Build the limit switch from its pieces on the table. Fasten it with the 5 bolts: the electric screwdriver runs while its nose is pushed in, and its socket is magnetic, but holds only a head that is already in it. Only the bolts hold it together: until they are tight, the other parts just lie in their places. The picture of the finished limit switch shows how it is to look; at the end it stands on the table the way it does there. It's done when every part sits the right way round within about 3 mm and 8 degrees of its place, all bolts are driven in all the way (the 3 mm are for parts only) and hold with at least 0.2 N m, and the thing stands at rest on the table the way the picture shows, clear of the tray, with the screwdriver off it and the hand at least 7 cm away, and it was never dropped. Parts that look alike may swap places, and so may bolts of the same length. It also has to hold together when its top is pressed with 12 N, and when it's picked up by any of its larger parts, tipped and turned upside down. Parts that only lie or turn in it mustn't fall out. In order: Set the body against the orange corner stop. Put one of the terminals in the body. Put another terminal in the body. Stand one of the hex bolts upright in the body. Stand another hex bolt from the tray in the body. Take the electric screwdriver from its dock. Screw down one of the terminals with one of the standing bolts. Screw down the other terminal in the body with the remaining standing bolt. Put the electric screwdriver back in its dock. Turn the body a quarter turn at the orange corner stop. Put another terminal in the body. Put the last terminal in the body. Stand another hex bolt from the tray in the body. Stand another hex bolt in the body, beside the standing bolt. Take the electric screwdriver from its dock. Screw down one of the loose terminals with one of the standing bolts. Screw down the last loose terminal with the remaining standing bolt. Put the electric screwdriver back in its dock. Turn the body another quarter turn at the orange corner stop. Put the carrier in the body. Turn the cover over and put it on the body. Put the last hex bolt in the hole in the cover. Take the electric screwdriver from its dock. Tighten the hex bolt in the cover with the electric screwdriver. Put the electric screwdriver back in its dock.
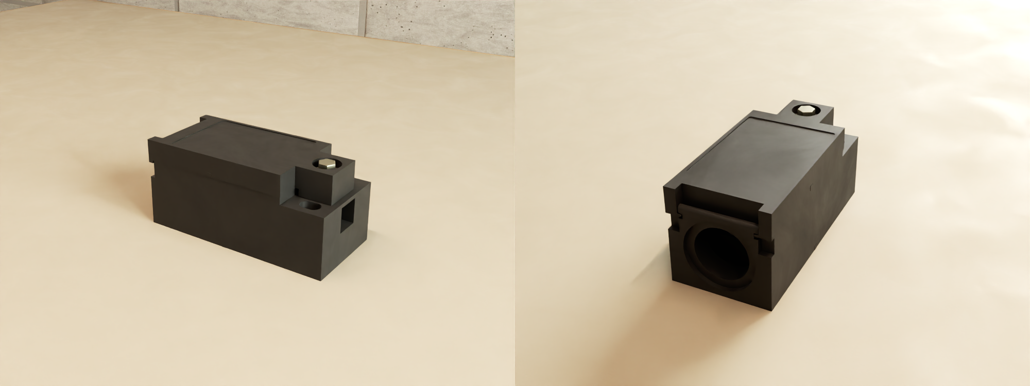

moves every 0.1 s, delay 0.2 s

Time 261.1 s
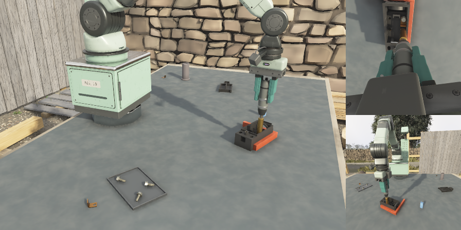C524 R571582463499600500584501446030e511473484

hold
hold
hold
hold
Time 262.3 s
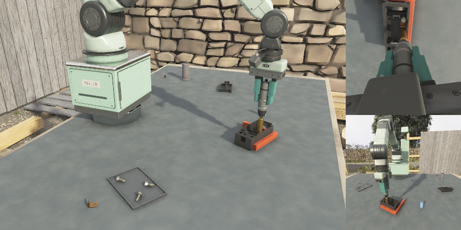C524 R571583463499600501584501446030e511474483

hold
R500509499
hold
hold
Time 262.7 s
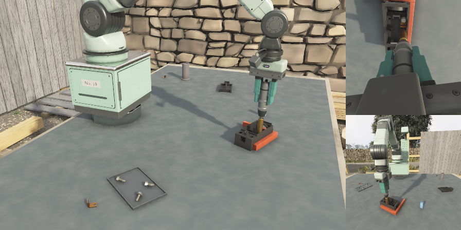C524 R571583463499600501584502446030e511474483

hold
R500509500
hold
hold
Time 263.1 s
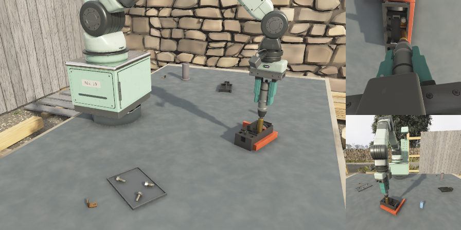C524 R571584463499600501584502446030e511474483

R500509499
hold
hold
R500509500
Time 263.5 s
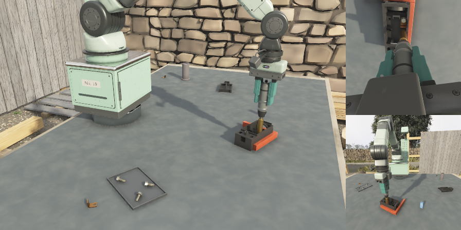C524 R571584463499600501584502446030e511474483

hold
hold
R500509499
hold
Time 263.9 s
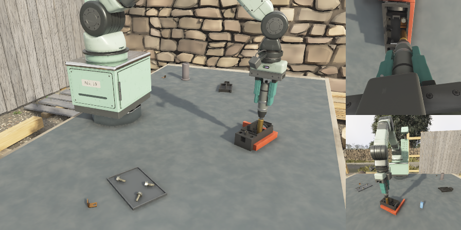C524 R571584463498600501584502446030e512475483

hold
hold
R500509500
hold
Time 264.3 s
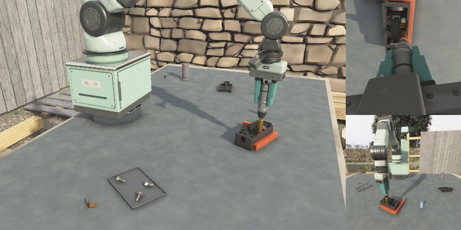C524 R571584463499600501584502446030e512475483

hold
hold
R500509499
hold
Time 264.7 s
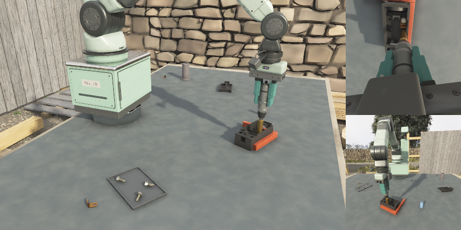C524 R571585463499600501584502446030e512475483

R500509499
hold
hold
hold
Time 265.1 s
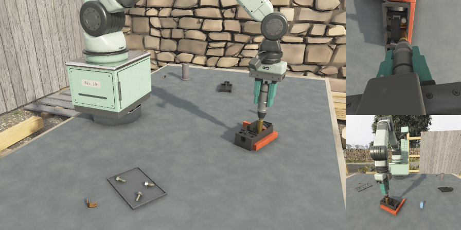C524 R571585463498600501584502446030e512475483

hold
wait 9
Re496505486
hold
hold
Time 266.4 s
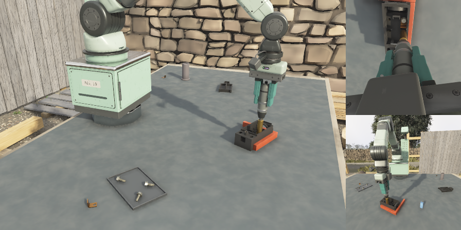C524 R571585463498600501584502446030e512475483

hold
hold
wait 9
R500508499498500498500
R501506498497500497500
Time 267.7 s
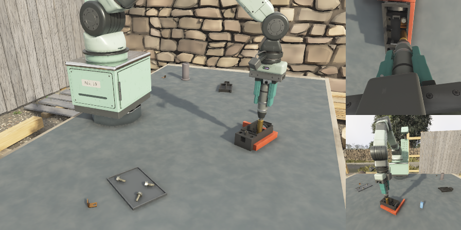C524 R571585463498600501584502445030e510476479

R502502497
R502498497497500497500
R502497497
R503499497
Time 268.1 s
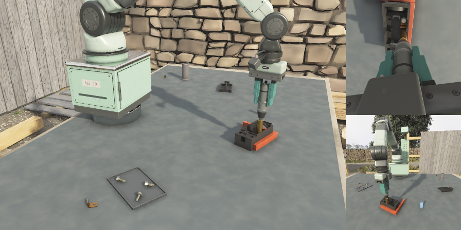C524 R571584463499600501584502445030e510475479

R503499497
hold
hold
hold
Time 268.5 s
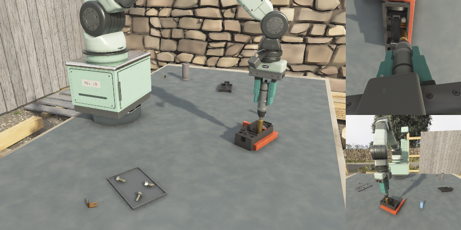C524 R571584463499600501584501445030e510474479

hold
R502500497
hold
R502498497
R503496497
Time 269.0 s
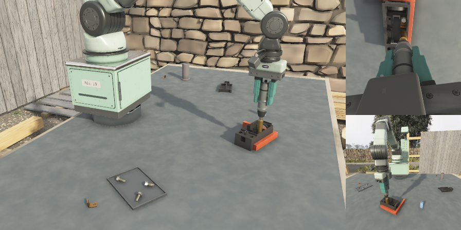C524 R571584463499600501584501445030e509474479

R503494497
R502493498
R499492501
R498493503
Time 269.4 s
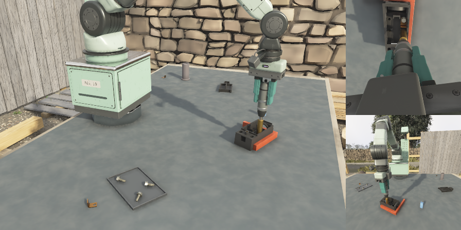C524 R571583463499600501584501445030e509474479

R499494502
R500497501
hold
hold
